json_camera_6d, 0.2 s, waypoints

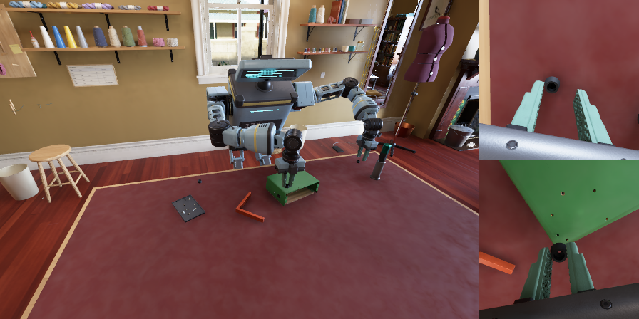R 204 104 928, 0 86 51, 98 -10 17, 19. L 734 -15 1296, -1 86 51, 20 50 -84, 36. Base. Camera 688, 0 -86 -51
{"right": {"position": [0.204, 0.104, 0.928], "rotation": [-0.193, -0.496, 0.847, 0.981, -0.098, 0.167], "gripper": 0.019}, "left": {"position": [0.734, -0.015, 1.296], "rotation": [0.979, -0.098, 0.177, 0.202, 0.504, -0.840], "gripper": 0.036}, "base": [0.000, 0.000, 0.000]}

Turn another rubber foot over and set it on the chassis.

{"right": {"position": [0.205, 0.108, 0.934], "rotation": [-0.196, -0.495, 0.846, 0.981, -0.102, 0.167], "gripper": 0.016}, "left": {"position": [0.733, -0.016, 1.295], "rotation": [0.979, -0.098, 0.177, 0.202, 0.504, -0.840], "gripper": 0.036}, "base": [0.000, -0.001, -0.001]}
